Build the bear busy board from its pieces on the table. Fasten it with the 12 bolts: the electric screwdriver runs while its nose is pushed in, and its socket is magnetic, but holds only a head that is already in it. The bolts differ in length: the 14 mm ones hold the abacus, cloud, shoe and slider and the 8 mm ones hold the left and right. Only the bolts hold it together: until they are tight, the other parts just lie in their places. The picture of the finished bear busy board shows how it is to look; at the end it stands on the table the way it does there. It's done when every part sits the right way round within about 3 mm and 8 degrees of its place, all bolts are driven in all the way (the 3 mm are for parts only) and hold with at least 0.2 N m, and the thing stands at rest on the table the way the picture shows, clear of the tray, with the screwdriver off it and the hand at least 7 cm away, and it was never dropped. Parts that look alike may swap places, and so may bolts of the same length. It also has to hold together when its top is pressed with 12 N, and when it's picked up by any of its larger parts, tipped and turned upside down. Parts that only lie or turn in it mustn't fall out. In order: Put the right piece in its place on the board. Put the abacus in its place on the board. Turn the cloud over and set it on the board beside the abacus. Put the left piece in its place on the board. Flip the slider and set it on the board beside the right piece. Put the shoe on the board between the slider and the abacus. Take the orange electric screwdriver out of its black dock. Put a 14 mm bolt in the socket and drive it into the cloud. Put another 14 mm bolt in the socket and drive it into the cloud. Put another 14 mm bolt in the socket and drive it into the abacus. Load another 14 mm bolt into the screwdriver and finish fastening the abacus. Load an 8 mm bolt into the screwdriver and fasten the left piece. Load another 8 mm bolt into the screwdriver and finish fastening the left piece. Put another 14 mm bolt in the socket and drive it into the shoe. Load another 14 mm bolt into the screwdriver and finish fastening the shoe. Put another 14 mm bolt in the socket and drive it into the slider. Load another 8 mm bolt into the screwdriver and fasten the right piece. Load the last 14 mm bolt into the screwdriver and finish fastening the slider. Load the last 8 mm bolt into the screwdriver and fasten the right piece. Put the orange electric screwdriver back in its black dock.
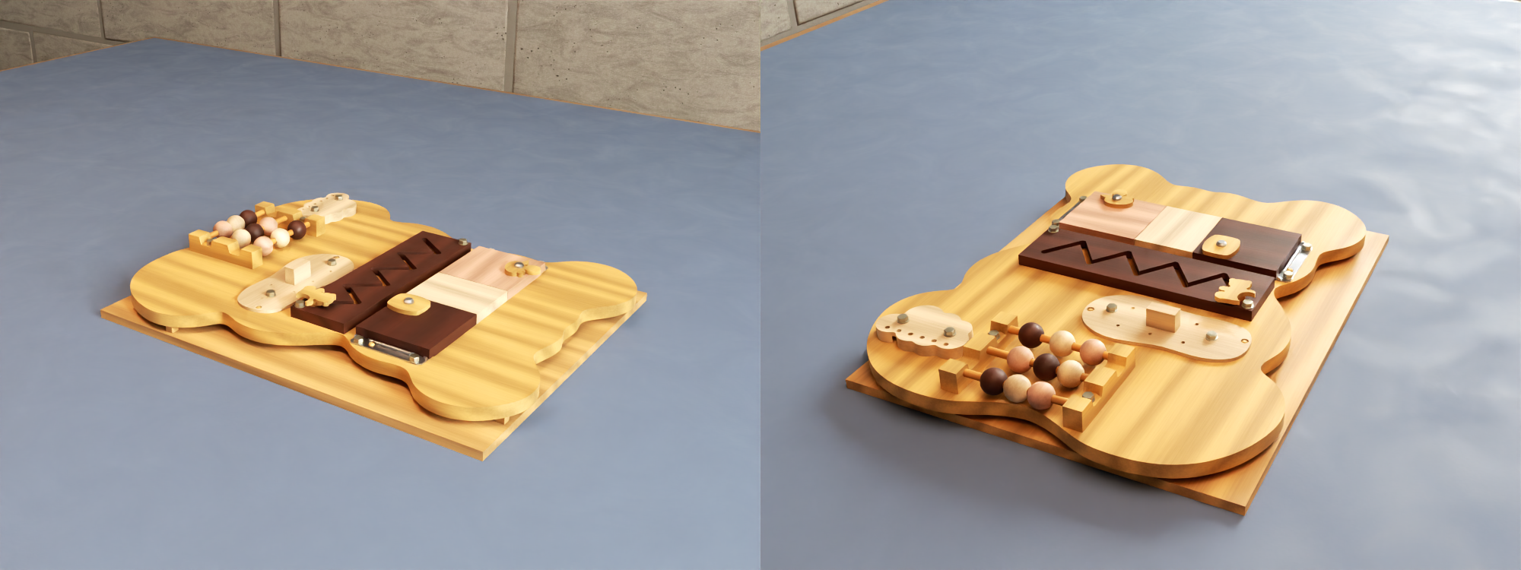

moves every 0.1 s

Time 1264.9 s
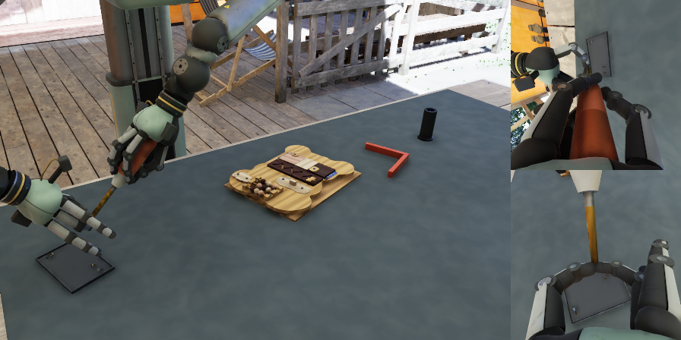C530 R418636440561571536551500414000t500492628i523587641m500506630r477577645e356546477 L437615452445577466566564540027t500515644i523500646m500470647r477499646e518535535

Ri500504497m500497498r500504498
Rm500496498
Rm500497498
Rr500502499
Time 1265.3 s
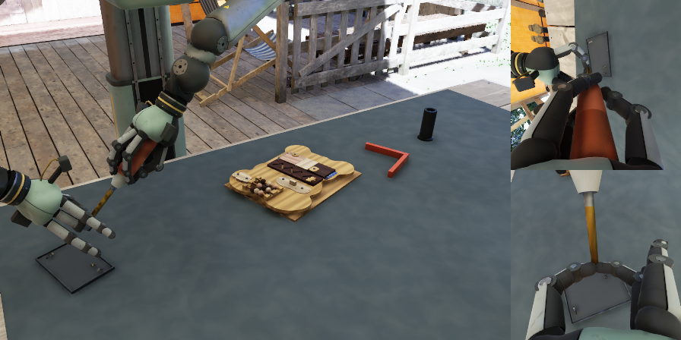C530 R418636440561571536551500414000t500492628i523587641m500506630r477581643e356546477 L437615452445577467566564540027t500515644i523500646m500470647r477499646e518535535

Ri500505497m500496498r500502499 L499500502
Rr500503499 L500499502
Rt500504498 L501498502
Rr500501500 L502497503
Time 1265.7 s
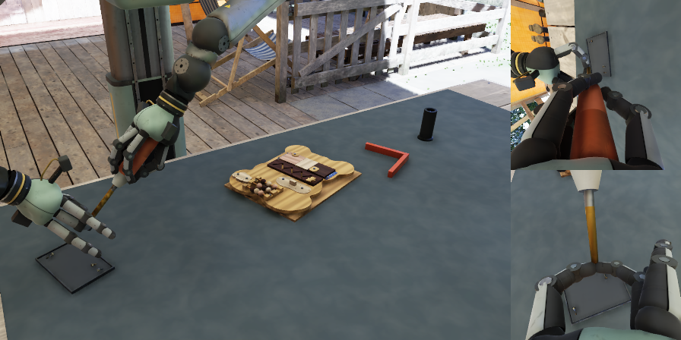C530 R418636440561571536551500414000t500492628i523590639m500506630r477584642e356546477 L437615452445577466565564540027t500515644i523500646m500470647r477499646e519535535

Rt500504497i500501499m500495497r500497501 L502496503
hold
Ri500499500r500497501 L501498502
Rr500497501
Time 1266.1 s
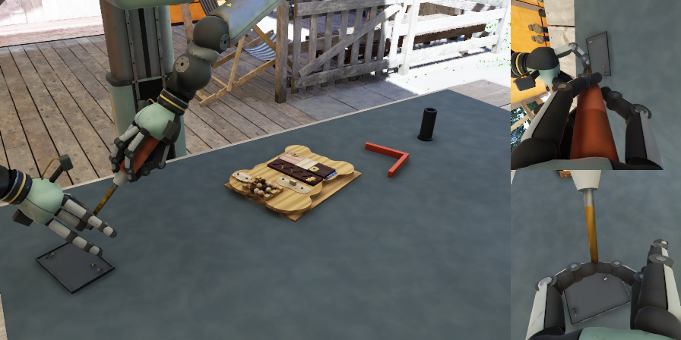C530 R418635440561570536551500414000t500492628i523586642m500506630r477581644e356546477 L438614453445577466566564540027t500515644i523500646m500470647r477499646e520534536

hold
Li500500499
Ri500504497r500498501
hold
Rm500496498r500499501 Li500499501
Rt500503498i500506496m500497499r500502499
Ri500507495r500504498 Li500500501
R499499502t500502498i500508494m500498499r500506497
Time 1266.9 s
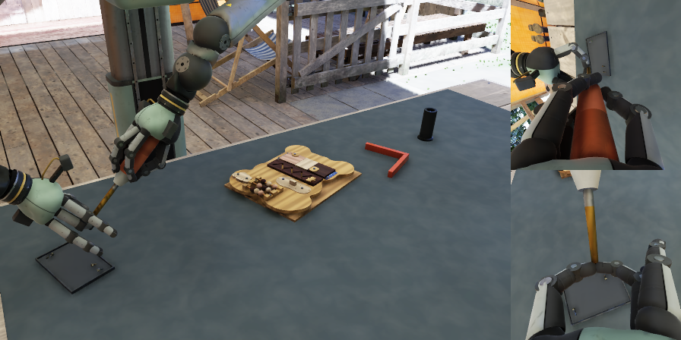C530 R418635440561570536551500414000t500492628i523585642m500506630r477580644e356546477 L438614453445577466566564540027t500515644i523500646m500470647r477499646e520534536

R498500502i500508494r500507497
R497502501i500509494r500507497
R496503500t500502499r500506497
R496503500i500507495m500498500r500504497e510498496
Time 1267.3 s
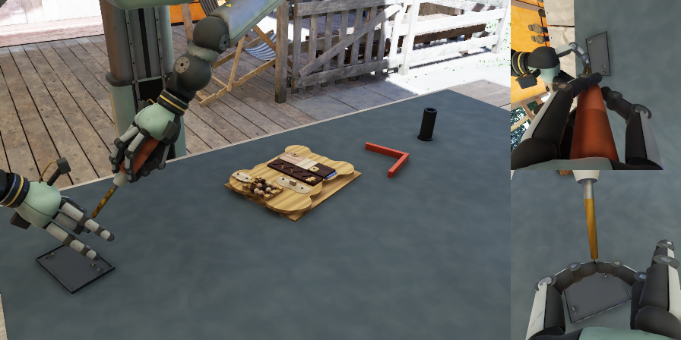C530 R417637440561570536551500414000t500492629i523592638m500506630r477588640e357546476 L438615453445577466566564540027t500515644i523500646m500470647r477499646e519534536

R496502500i500505496r500503498
R498500501r500503498
Rm500498499
R501499503t500501500
